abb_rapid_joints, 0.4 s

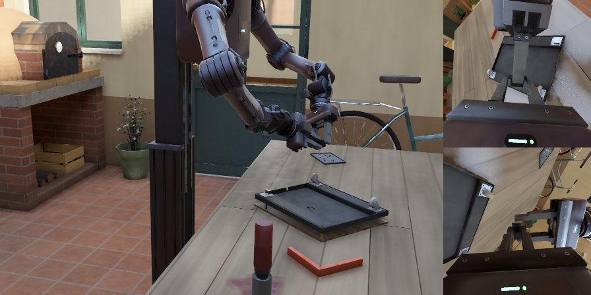R joints 36 52 -103 116 28 -21 -83, 383 -9 952, 61 64 -47, -14 67 73, 16. L joints 26 46 -58 108 -45 -13 173, 395 10 948, 14 -68 -72, -78 37 -51, 40. Torso joints 878. Base. Camera 531 -1649 1367, -26 93 -26, 96 28 1
T_ROB_R: MoveAbsJ [36.2,51.6,-103.4,115.7,28.0,-20.8,-82.7], vmax, fine, tool0;
T_ROB_R: g_MoveTo 16.4;
T_ROB_L: MoveAbsJ [26.1,45.7,-57.8,108.2,-44.7,-13.4,172.5], vmax, fine, tool0;
T_ROB_L: g_MoveTo 39.8;
Set_torso [878.1];
Set_base [0.0,0.0,0.0];

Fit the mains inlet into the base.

T_ROB_R: MoveAbsJ [36.1,51.6,-103.5,115.7,28.0,-20.8,-82.7], vmax, fine, tool0;
T_ROB_R: g_MoveTo 0.1;
T_ROB_L: MoveAbsJ [24.1,46.4,-54.4,109.6,-46.9,-13.5,172.5], vmax, fine, tool0;
T_ROB_L: g_MoveTo 37.8;
Set_base [0.1,0.0,0.0];
